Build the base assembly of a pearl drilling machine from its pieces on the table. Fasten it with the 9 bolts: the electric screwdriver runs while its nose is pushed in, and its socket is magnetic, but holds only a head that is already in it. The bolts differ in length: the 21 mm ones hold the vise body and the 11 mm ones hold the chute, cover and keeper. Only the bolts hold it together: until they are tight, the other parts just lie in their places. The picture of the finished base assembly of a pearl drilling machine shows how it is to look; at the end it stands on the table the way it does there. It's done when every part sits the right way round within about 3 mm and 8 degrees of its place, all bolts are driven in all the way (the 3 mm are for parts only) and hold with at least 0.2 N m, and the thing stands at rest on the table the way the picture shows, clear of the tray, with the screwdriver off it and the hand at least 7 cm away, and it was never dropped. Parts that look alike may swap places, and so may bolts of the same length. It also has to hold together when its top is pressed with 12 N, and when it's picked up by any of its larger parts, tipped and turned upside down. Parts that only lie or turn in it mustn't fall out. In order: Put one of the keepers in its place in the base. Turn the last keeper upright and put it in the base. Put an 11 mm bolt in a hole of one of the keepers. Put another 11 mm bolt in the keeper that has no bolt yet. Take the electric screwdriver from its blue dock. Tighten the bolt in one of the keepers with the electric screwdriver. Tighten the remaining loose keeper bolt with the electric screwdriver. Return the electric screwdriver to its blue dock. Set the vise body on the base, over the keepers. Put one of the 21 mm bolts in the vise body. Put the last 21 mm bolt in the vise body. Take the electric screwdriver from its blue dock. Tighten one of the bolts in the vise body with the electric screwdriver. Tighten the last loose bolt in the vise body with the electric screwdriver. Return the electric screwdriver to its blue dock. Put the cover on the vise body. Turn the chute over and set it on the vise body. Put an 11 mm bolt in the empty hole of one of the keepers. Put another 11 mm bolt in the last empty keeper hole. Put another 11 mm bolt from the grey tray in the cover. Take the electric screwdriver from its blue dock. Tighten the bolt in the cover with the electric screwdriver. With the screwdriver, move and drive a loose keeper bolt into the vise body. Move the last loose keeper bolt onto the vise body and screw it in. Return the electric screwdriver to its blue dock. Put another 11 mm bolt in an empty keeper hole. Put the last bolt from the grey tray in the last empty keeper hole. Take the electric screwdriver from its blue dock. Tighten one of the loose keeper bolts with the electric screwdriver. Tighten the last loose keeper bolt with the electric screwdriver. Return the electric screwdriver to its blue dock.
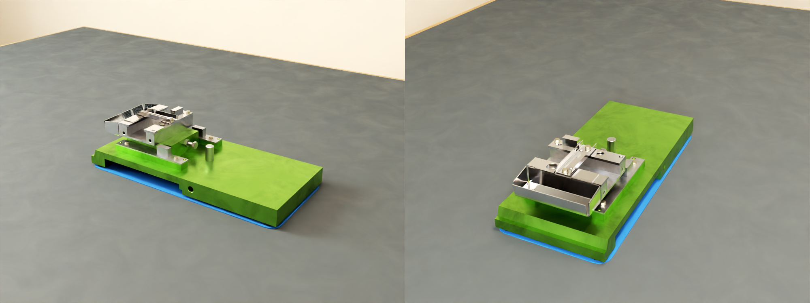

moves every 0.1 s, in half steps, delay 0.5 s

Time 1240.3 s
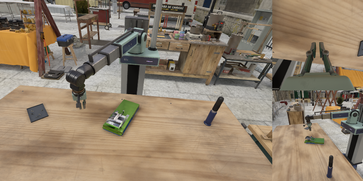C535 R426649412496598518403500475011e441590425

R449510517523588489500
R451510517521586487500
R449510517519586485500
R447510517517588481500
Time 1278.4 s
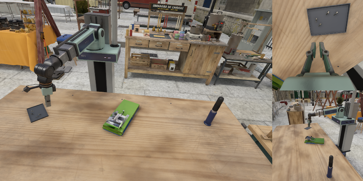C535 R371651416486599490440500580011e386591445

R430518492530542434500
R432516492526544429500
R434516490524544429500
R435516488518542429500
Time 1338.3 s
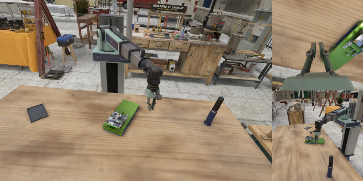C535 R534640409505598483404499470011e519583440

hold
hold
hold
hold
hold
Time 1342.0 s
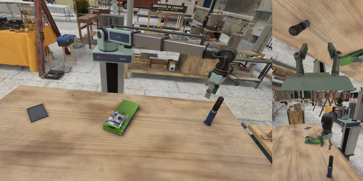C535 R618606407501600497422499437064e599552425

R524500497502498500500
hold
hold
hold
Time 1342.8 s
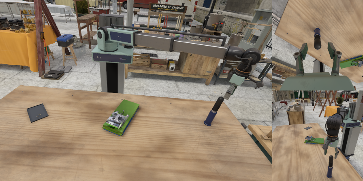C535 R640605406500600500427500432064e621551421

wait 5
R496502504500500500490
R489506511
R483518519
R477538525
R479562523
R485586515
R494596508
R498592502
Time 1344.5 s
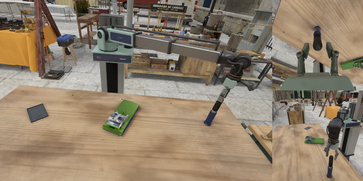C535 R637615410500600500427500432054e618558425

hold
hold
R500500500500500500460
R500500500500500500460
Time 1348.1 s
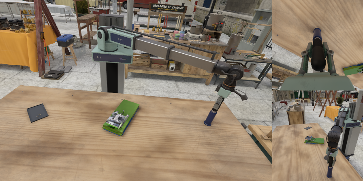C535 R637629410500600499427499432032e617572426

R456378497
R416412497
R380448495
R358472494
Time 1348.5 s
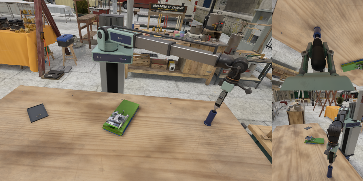C535 R636616410500600499427499432032e617561426

R352482493
R352486493
R352490493
R352494493
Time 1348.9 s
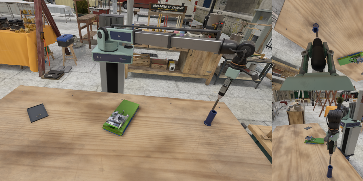C535 R631597410500600499427499432032e612544425

R350496493
R352498495
R350498497498500500500
R348500497
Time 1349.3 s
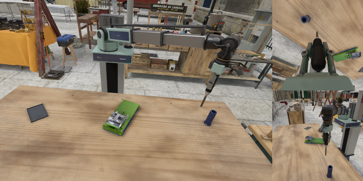C535 R608593409500600499427500432032e590541426

R348502495
R348504493
R348506493
R348508495
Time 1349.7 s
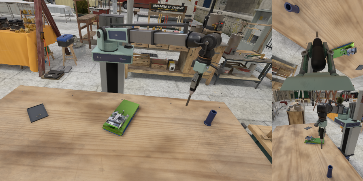C535 R585593408500600499427500432032e568540426

R348510495500500500500
R348514493
R348516493
R350516495
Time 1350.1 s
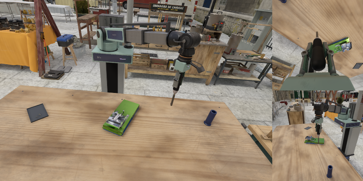C535 R561593407501600499427500432032e546541427

R350516495
R352516495
R352518495
R356522495
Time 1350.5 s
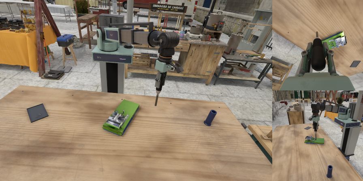C535 R534595406501600499427500432032e518544428

R364524498498500500500
R378528499
R396530500
R418536499
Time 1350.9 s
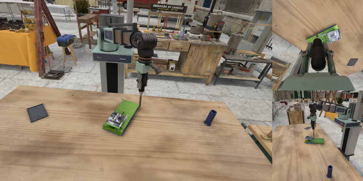C535 R510598405501600499427500432032e498546429

R442536499
R466532498
R484522497
R494514498
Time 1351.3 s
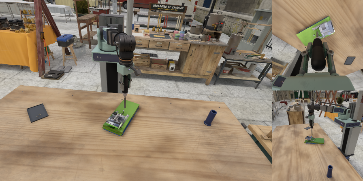C535 R491602405502600498427500432032e483549429

hold
hold
hold
hold
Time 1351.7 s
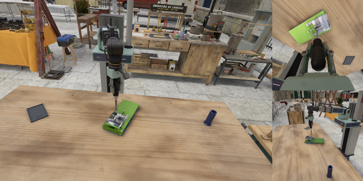C535 R480607405502600498427500432032e474554430

hold
hold
hold
hold
hold
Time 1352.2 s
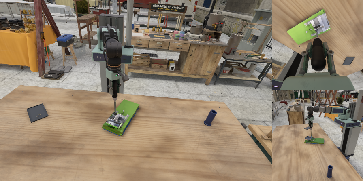C535 R479609404501600498427500432032e474556430

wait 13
R494500506
R487504509
R481510513
R483514513
R485510511
R490506507
R494500506
R500500504
R504498504
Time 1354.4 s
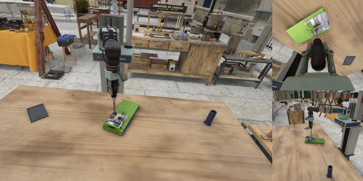C535 R477610406502600498427500432032e472557431

R506498502
R506498498
R504498494
hold
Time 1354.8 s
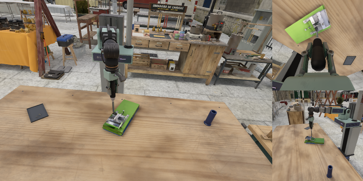C535 R476612407501600498427500432032e471558432

R498498494
R494498496
R492500498
R492500502
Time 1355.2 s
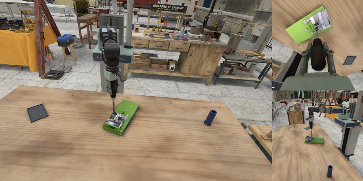C535 R477612407501600498427499432032e471558433

R496500504
R498498506
R502498506
R504500504
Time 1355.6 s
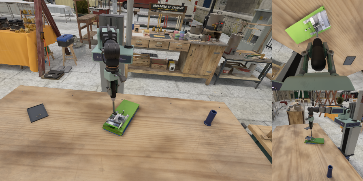C535 R476612406501600498427500432032e471558432

R508500502
R508500498
R506500496
R502500494
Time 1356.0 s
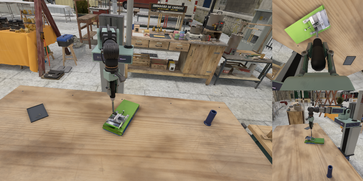C535 R476612407501600498427500432032e470558432

R498500496
R496500498
R494500500
hold
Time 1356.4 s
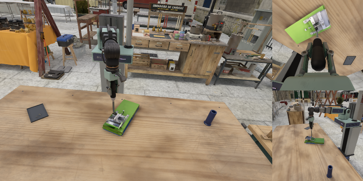C535 R476612407501600498427499432032e471558433

R496500502
R498498502
R502498502
hold
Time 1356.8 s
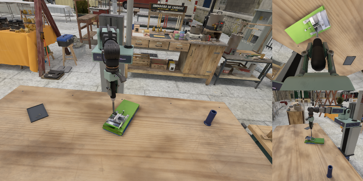C535 R476612406501600498427499432032e471558432

hold
hold
hold
hold
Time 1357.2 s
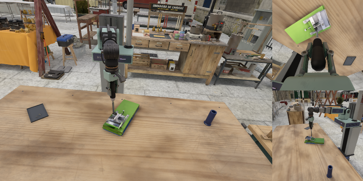C535 R476612407502600498427500432032e471559432

hold
hold
hold
hold
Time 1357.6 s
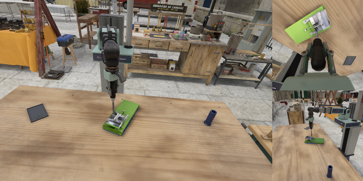C535 R476612407501600498427500432032e471558432

R500500500
R500506500
R500510500
R500512500
R500512500
hold
R500506500
R500506500
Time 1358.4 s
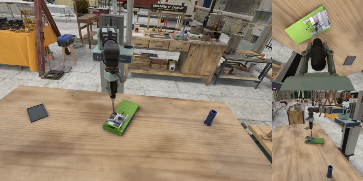C535 R476613407501600498427500432032e471559432

R500508500
hold
R500510500
hold
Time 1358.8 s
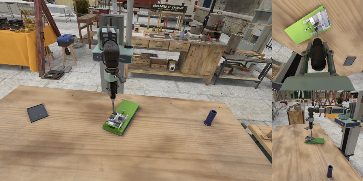C535 R476613407501600498427500432032e471560432

hold
hold
R500508500
hold
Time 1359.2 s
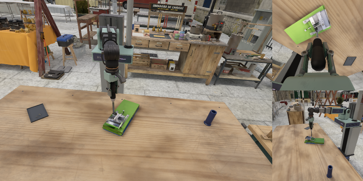C535 R476614407502600498427500432032e471560432

R500510500
hold
hold
hold
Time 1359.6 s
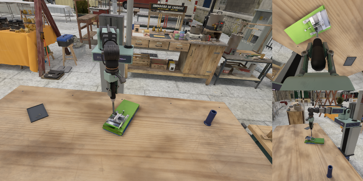C535 R476614407502600498427500432032e471560432

hold
R500510500
hold
hold
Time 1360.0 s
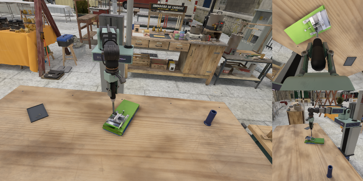C535 R476614407502600498427499432032e471560432

hold
hold
hold
hold
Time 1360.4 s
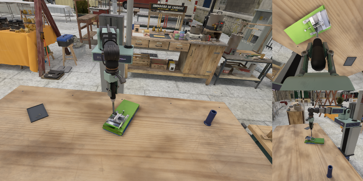C535 R476614407502600498427499432032e471560432

R500510500
hold
hold
hold
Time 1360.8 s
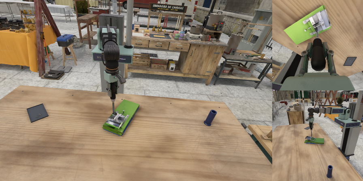C535 R476614407502600498427499432032e471560432

hold
hold
hold
hold
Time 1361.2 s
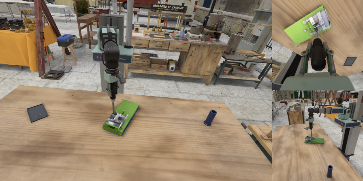C535 R476615407502600498427499432032e471561432

hold
R498508498
hold
hold
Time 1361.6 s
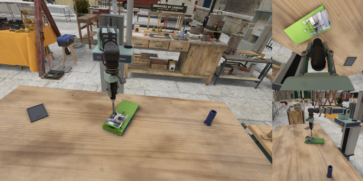C535 R476615407501600498427499432032e471561432

hold
hold
hold
hold
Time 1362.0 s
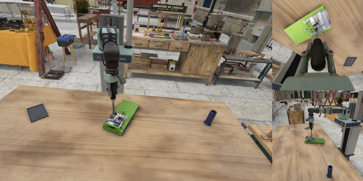C535 R476615407502600498427500432031e471561432

hold
hold
hold
hold
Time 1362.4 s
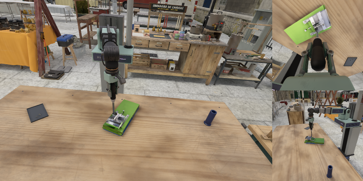C535 R476615407502600498427500432031e471561432

hold
hold
hold
hold
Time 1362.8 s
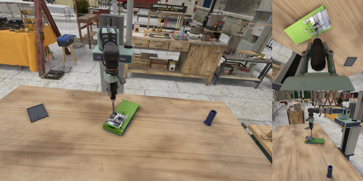C535 R476615407502600498427500432031e471561432

hold
hold
hold
hold
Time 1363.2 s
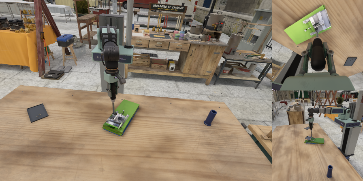C535 R476615407502600498427500432031e471561432

hold
hold
hold
hold
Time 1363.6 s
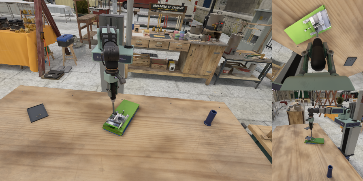C535 R476615407502600498427500432031e471561432

hold
hold
hold
hold
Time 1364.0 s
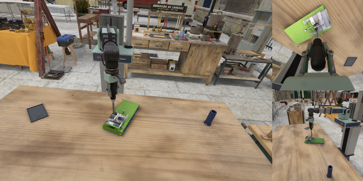C535 R476615407502600498427500432031e471561432

hold
hold
hold
hold
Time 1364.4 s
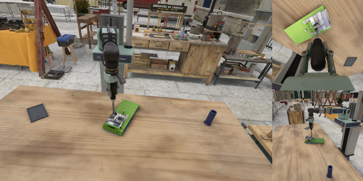C535 R476615407502600498427500432031e471561432

hold
hold
hold
hold
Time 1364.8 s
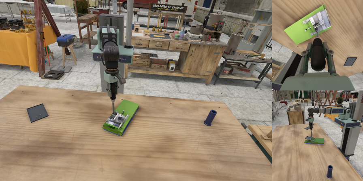C535 R476615407502600498427500432031e471561432

hold
hold
hold
hold
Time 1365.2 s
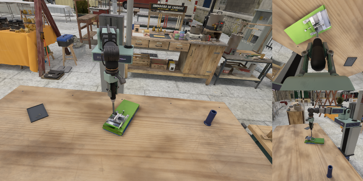C535 R476615407502600498427500432031e471561432

hold
hold
hold
hold
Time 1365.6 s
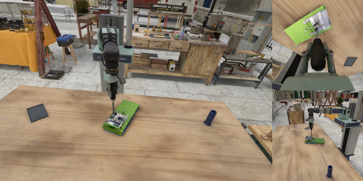C535 R476615407502600498427500432031e471561432

hold
hold
hold
R500502498
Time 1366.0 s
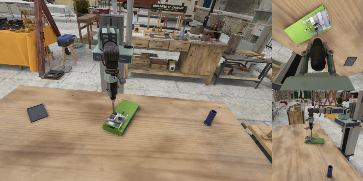C535 R476615407502600498427500432031e471561432

R500490498
R506482504500500502500
R519480517
R532484530500500504500
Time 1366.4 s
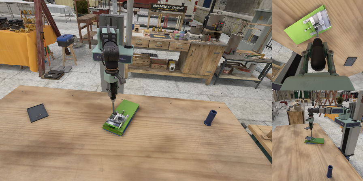C535 R476615407502600498427500432031e471561432

R540498536500500504500
R534516530
R521524519
R509522513
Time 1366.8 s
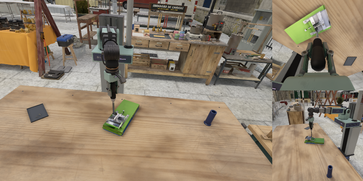C535 R476614407501600498427500432031e471560432

hold
R500506502
hold
hold
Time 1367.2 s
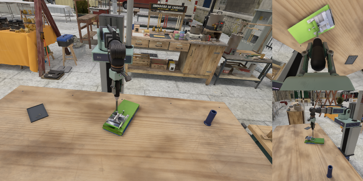C535 R482614412499600498427498432031e476559436

hold
R500498500
hold
hold
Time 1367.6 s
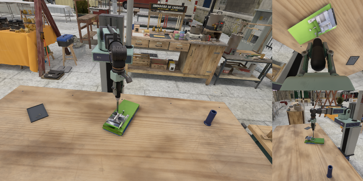C535 R483616413499600498427498432031e477562438

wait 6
R500500502
R493504510
R489510515
R485514517
R487516515
R493512512
hold
R502502504
R504500502
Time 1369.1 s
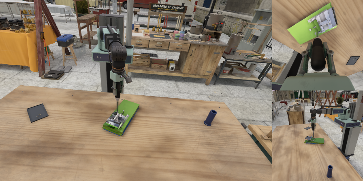C535 R482617414499600498427498432031e477562439

R504500498
R502498494
R498498492
R496500494
